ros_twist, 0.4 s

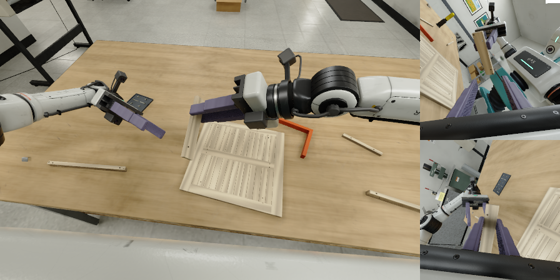R 430 48 231, 23 84 -49, 18 -53 -83, 29. L 408 173 189, -55 -83 8, -34 30 89, 60. Base. Head 4 55. Camera 142 5 535, 57 4 -82, 7 -100 0

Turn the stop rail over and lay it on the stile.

right_twist: {linear: {x: 0.068, y: -0.084, z: -0.075}, angular: {x: -0.30, y: 0.85, z: -0.55}}
right_gripper: {position: 0.001}
left_twist: {linear: {x: -0.026, y: 0.232, z: -0.053}, angular: {x: 0.91, y: -0.04, z: 0.04}}
left_gripper: {position: 0.060}
cmd_vel: {linear: {x: 0.000, y: 0.000}, angular: {z: 0.000}}
head: {pan: 0.00, tilt: 0.00}
